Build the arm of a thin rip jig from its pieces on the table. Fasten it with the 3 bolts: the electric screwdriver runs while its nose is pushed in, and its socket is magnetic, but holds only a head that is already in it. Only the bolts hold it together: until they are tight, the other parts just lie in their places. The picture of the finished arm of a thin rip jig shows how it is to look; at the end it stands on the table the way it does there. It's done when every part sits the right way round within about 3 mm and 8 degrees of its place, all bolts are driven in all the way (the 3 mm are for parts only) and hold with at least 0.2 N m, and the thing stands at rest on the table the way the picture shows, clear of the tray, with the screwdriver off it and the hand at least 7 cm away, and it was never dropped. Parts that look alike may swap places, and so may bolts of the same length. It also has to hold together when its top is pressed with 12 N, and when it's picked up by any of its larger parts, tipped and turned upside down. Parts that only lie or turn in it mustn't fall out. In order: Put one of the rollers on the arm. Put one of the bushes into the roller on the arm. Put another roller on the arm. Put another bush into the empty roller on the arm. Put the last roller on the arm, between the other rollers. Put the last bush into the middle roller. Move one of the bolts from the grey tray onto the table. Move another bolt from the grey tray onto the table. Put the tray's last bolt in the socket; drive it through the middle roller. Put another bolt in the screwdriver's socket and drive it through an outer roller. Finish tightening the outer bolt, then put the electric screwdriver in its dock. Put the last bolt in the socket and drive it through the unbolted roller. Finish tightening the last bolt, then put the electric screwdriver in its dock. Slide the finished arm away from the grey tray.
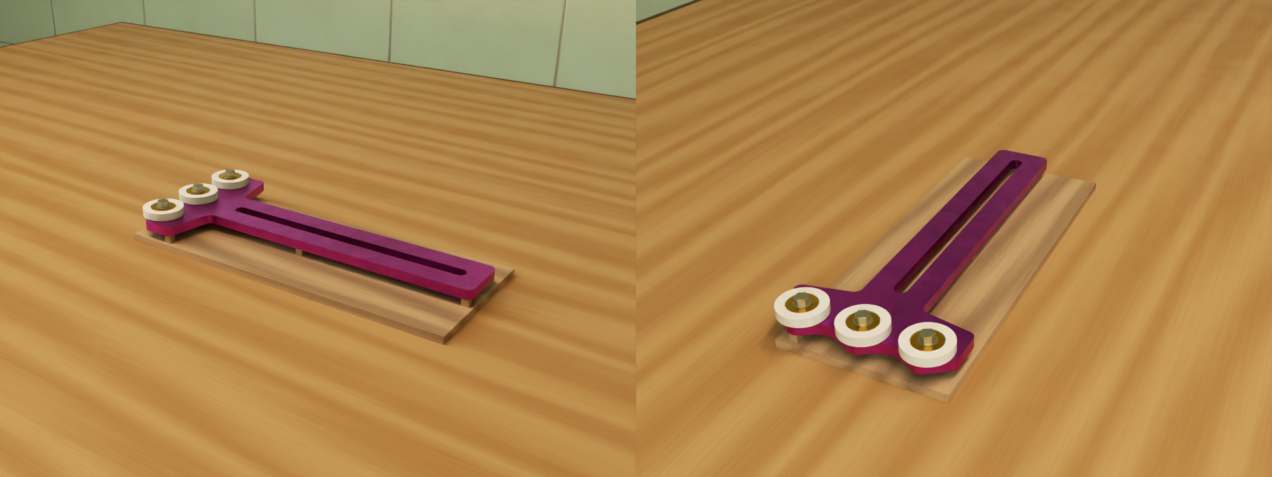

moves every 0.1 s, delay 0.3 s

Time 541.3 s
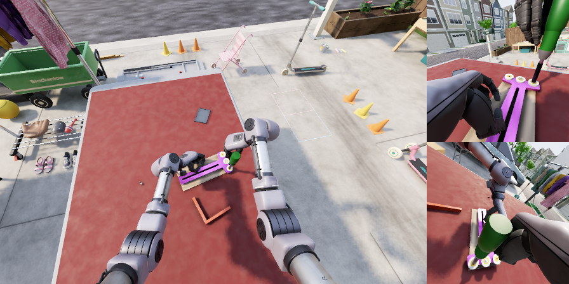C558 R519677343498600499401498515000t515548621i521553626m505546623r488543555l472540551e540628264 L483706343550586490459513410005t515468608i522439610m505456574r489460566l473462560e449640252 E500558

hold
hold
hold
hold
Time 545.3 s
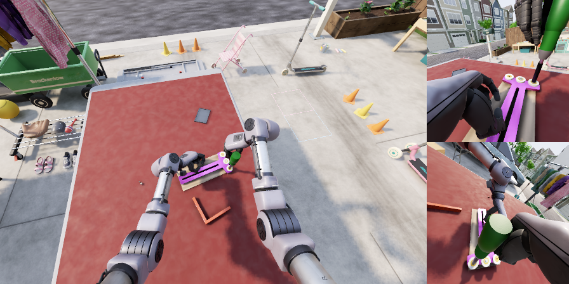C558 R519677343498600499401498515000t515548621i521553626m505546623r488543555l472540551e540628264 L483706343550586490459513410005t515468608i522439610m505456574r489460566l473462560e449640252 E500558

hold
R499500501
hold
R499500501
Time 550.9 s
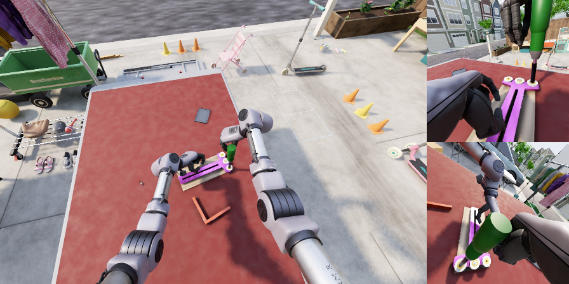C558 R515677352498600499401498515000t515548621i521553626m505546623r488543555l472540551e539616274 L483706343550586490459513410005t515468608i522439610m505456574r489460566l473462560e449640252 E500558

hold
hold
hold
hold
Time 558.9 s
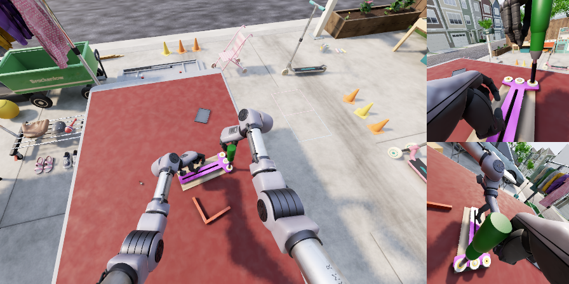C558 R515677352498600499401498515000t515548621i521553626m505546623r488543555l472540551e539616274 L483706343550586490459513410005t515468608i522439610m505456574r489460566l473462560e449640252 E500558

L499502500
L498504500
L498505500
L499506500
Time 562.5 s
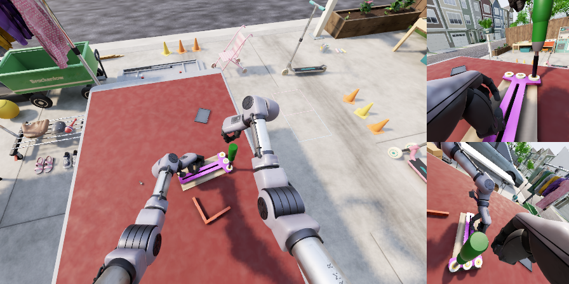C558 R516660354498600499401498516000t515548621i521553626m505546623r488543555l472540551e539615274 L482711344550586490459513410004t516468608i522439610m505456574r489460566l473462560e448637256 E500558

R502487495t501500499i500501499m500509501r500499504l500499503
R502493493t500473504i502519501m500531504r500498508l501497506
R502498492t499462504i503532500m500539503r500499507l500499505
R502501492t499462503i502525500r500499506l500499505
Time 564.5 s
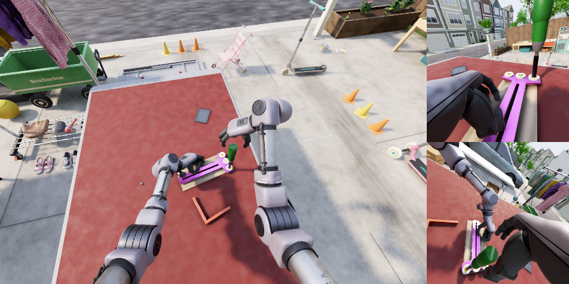C558 R519649341498600499401498515068t515505625i524588626m505588625r489540566l473538559e538626266 L482711344550586490459513410005t515468608i522439610m505456574r489460566l473462560e448637256 E500558

hold
hold
hold
hold
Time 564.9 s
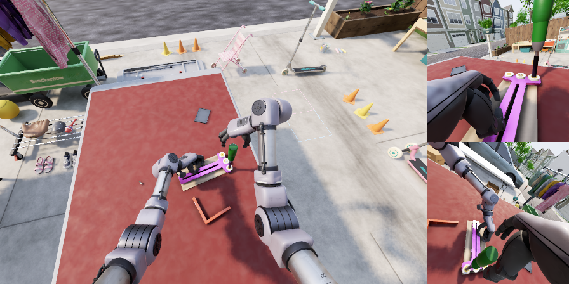C558 R519649341498600499401498515068t515505625i524588626m505588625r489540566l473538559e538626266 L482711344550586490459513410005t516468609i522439610m505456574r489460566l473462560e448637256 E500558

R500503500
R500506501499500500500
R500511502498500499500
R499516502498500499500
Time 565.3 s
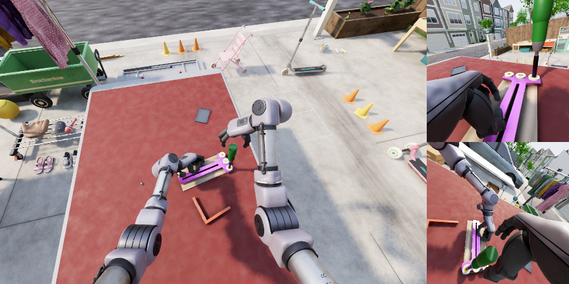C558 R519650341498600499401498515068t515505625i524588626m505588625r489540566l473538559e538626266 L482711344550586490459513410005t516468609i522439610m505456574r489460566l473462560e448637256 E500558

R499521501
R500523500499500500500
R500520500
R500518500
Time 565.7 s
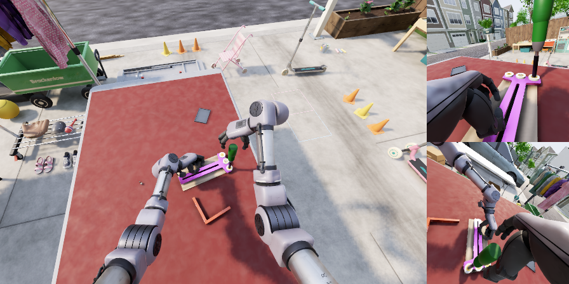C558 R519655342499600496401499515068t515505625i524588626m505588625r489540566l473538559e538625266 L482711344550586490459513410005t516468609i522439610m505456574r489460566l473462560e448637256 E500558

R500513500
R500508500
hold
R500501500
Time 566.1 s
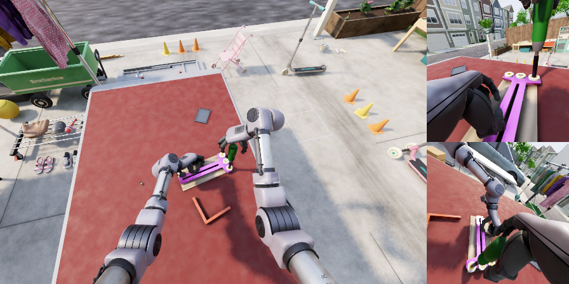C558 R519664342499600495401499515068t515505625i524588626m505588625r489540566l473538559e539626265 L482711344550586490459513410005t516468608i522439610m505456574r489460566l473462560e448637256 E500558

hold
hold
hold
Lt499501500
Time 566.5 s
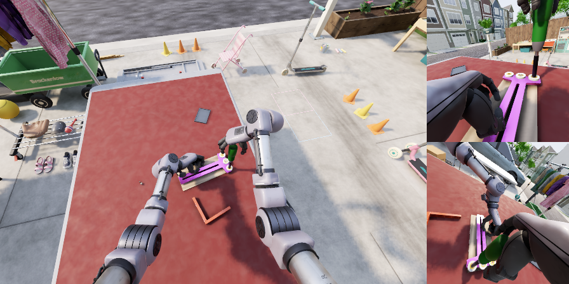C558 R519665342499600496401499515068t515505625i524588626m505588625r489540566l473538559e539627265 L482711344550586490459513410005t516468609i522439610m505456574r489460566l473462560e448637256 E500558

hold
hold
hold
hold
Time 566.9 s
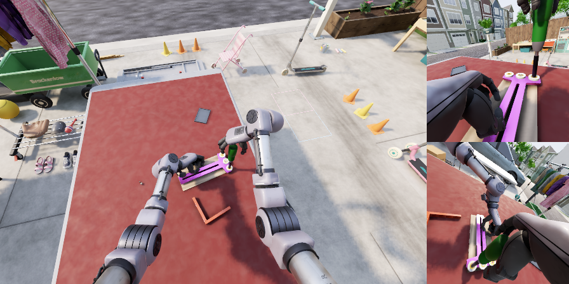C558 R519665342499600496401499515068t515505625i524588626m505588625r489540566l473538559e539627265 L482711344550586490459513410005t515468608i522439610m505456574r489460566l473462560e448637256 E500558

hold
hold
hold
Lt500501501
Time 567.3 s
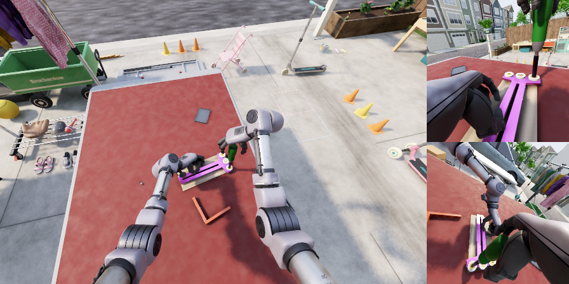C558 R519665342499600496401499515068t515505625i524588626m505588625r489540566l473538559e539627265 L482711344550586490459513410005t515468608i522439610m505456574r489460566l473462560e448637256 E500558

hold
hold
hold
hold
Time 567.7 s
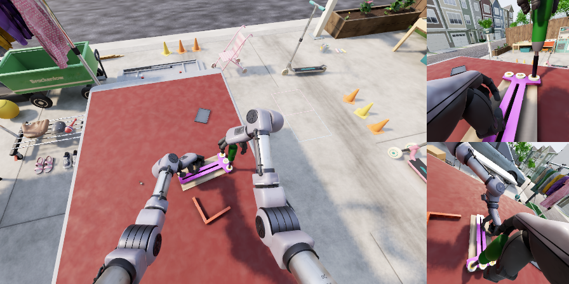C558 R519665342499600496401499515068t515505625i524588626m505588625r489540566l473538559e539627265 L482711344550586490459513410005t515468608i522439610m505456574r489460566l473462560e448637256 E500558

hold
hold
R500501500
R500502500
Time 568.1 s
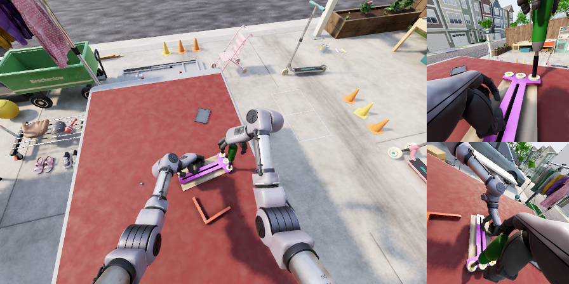C558 R519665342499600496401499515068t515505625i524588626m505588625r489540566l473538559e539627265 L482711344550586490459513410005t516468608i522439610m505456574r489460566l473462560e448637256 E500558

R500503500
R500504500
R500505500
R499506500
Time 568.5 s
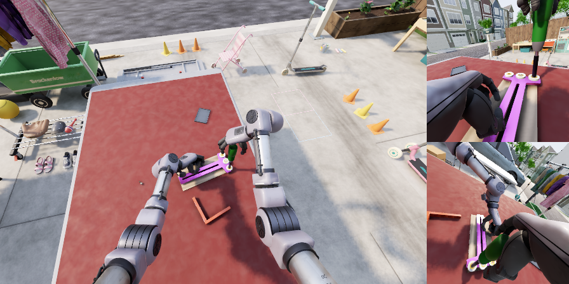C558 R519666342499600496401499515068t515505625i524588626m505588625r489540566l473538559e539627265 L482711344550586490459513410005t516468608i522439610m505456574r489460566l473462560e448637256 E500558

R499506500
R499506500 Lt499500500
R500505500
R500505500
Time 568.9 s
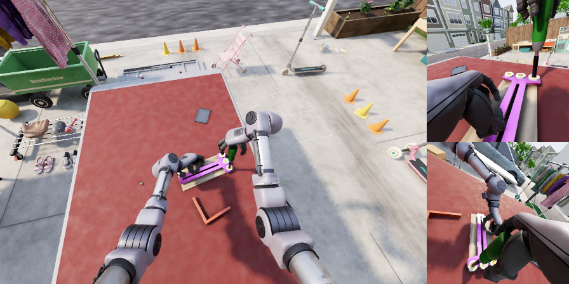C558 R519668343499600496401499515068t515505625i524588626m505588625r489540566l473538559e539627265 L482711344550586490459513410005t516468608i522439610m505456574r489460566l473462560e448637256 E500558

R500505500
R500506500
R500506500 Lt500501500
R500505500
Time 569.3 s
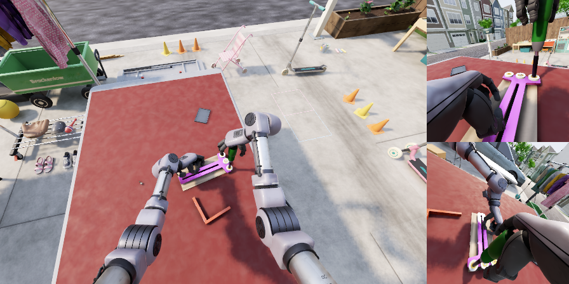C558 R518670343499600496401499515068t515505625i524588626m505588625r489540566l473538559e539627265 L482711344550586490459513410004t515468608i522439610m505456574r489460566l473462560e448637256 E500558

R500505500
R500505499
R500505499 Lt500500501
R500505500
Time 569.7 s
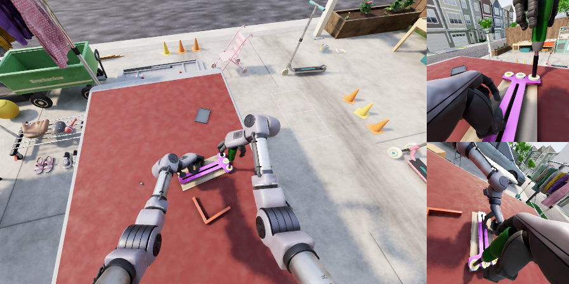C558 R518673343499600496401499515068t515505625i524588626m505588625r489540566l473538559e539627265 L482711344550586490459513410005t515468608i522439610m505456574r489460566l473462560e448637256 E500558

R500504500
R500504500
R500500500
hold
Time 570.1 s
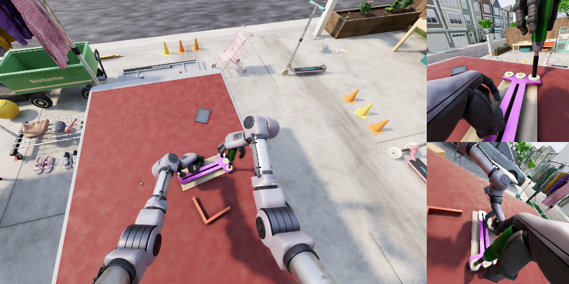C558 R518675343499600496401499515068t515505625i524588626m505588625r489540566l473538559e539627265 L482711344550586490459513410005t516468609i522439610m505456574r489460566l473462560e448637256 E500558

hold
R500501499
hold
hold
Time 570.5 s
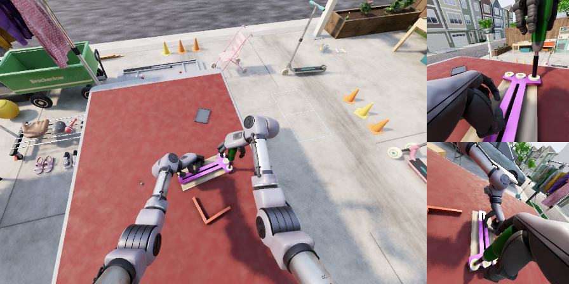C558 R518675343499600496401499515068t515505625i524588626m505588625r489540566l473538559e539627265 L482711344550586490459513410005t516468609i522439610m505456574r489460566l473462560e448637256 E500558

hold
Lt499501500
hold
hold
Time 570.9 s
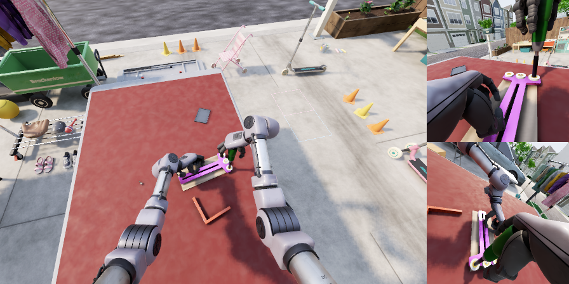C558 R518675343499600496401499515068t515505625i524588626m505588625r489540566l473538559e539627265 L482711344550586490459513410004t516468609i522439610m505456574r489460566l473462560e448637256 E500558

Rt500503500i500497500m500496500
Rt500504500i500496500m500495500
Rt500504500i500496500m500495500
Rt500504500i500496500m500495500
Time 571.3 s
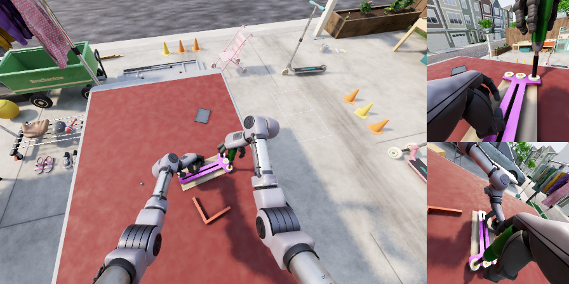C558 R518675343499600496401499515068t515505625i524588626m505588625r489540566l473538559e539627265 L482711344550586490459513410005t515468608i522439610m505456574r489460566l473462560e448637256 E500558

Rt500504500i500496500m500495500
Rt500504500i500495500m500495500
Rt500504500i500495500m500495500
Rt500504500i500495500m500495500
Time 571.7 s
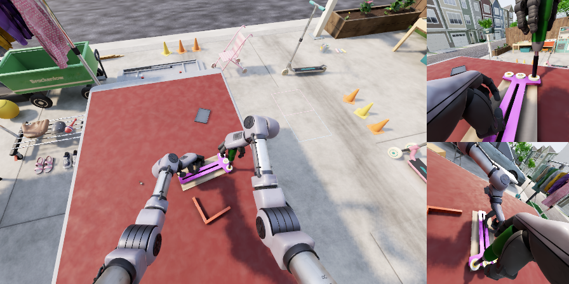C558 R518675343499600496401499515057t515510625i524583626m505582625r489540566l473538559e539627265 L482711344550586490459513410005t515468608i522439610m505456574r489460566l473462560e448637256 E500558

Rt500504500i500495500m500495500
Rt500504500i499495500m500495500
Rt500504500i499494500m500495500
Rt500505500i499494500m500495500
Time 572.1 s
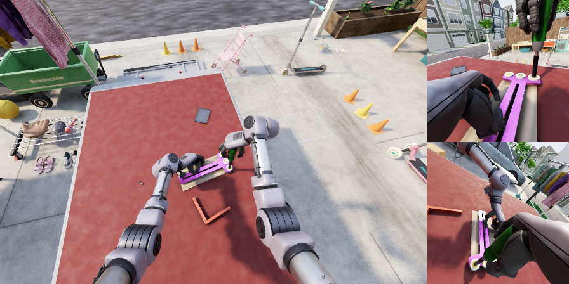C558 R518675343499600496401499515046t515515625i523577626m505575625r489540566l473538559e539627265 L482711344550586490459513410005t515468608i522439610m505456574r489460566l473462560e448637256 E500558

Rt500505500i499494500m500495500
Rt500505500i499494500m500495500
Rt500505500i499494500m500495500
Rt500501500i499494500m500499500 Lt500500501
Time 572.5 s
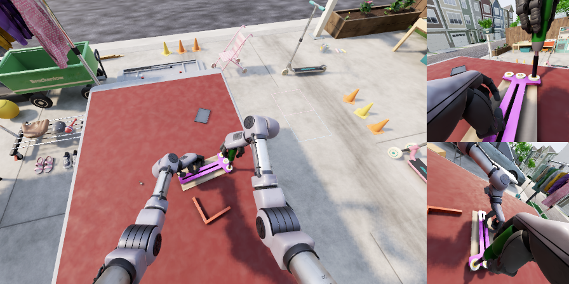C558 R518675343499600496401499515034t515520625i522569626m505569625r489540566l473538559e539627265 L482711344550586490459513410005t515468608i522439610m505456574r489460566l473462560e448637256 E500558

Rt501511498i499494498m500494498r500500499l500500499
Rt502523493i499488496m500489495r500500497l500500497
Rt503532488i499484494m500484493
Ri499484494r500500497l500500498
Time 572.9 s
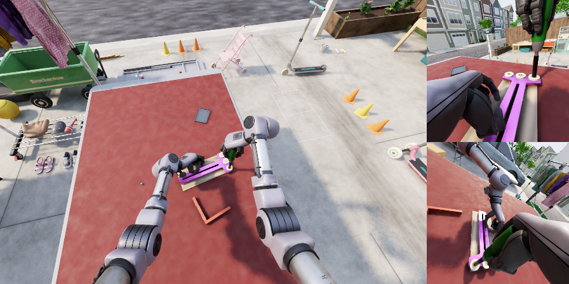C558 R518675343498600496401499515028t515523625i522565626m505566626r489540566l473538559e539627265 L482711344550586490459513410005t516468609i522439610m505456574r489460566l473462560e448637256 E500558

Rt503531489i499482494m500483493r500500497l500500498
Rr500500497l500500498 Lt500501500
Rr500500497l500500498
Rt503532488r500501497l500501498
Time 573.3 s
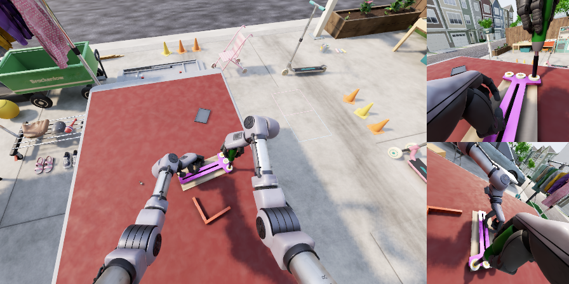C558 R518675343498600496401499515024t515526624i522564625m505565625r489540563l473538556e540627265 L482711344550586490459513410004t516468609i522439610m505456574r489460566l473462560e448637256 E500558

Rl500501498 Lt499501500
Rr500501497l500501498
Rr500501498l500501498
L500500500
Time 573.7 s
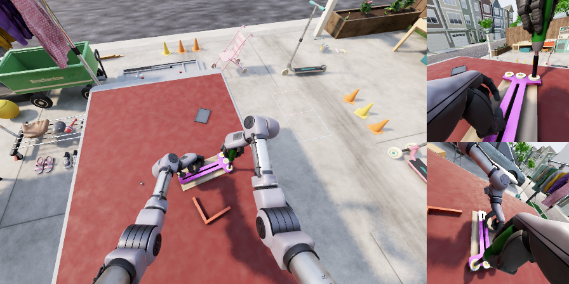C558 R518675343498600496401499515024t515526624i522564626m505564625r488541559l473538554e540627265 L482711344550586490459513410005t516468608i522439610m505456574r489460566l473462560e448637256 E500558

Rr500501499l500501499
Rr500501499
Rt504531488
hold
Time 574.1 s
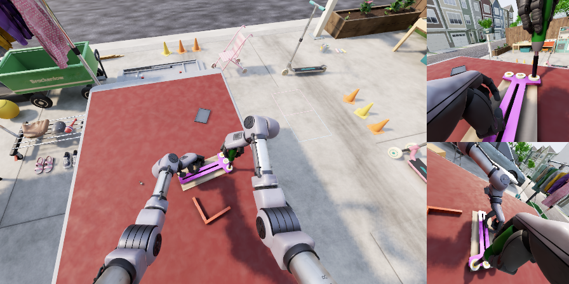C558 R518675343498600496401499515024t514526624i522564626m505565625r488542557l472540551e540627265 L482711344550586490459513410005t515468608i522439610m505456574r489460566l473462560e448637256 E500558

hold
hold
hold
hold
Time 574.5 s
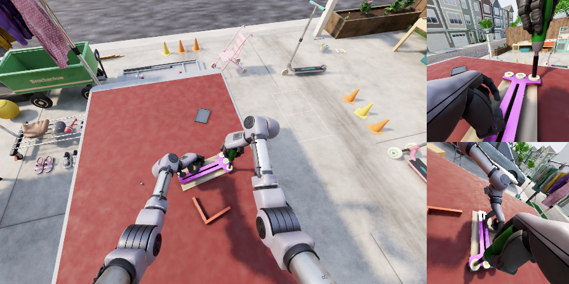C558 R518675343498600496401499515023t515526624i522564626m505565625r488543556l472540551e540627265 L482711344550586490459513410005t515468608i522439610m505456574r489460566l473462560e448637256 E500558

hold
hold
Lt500500501
hold
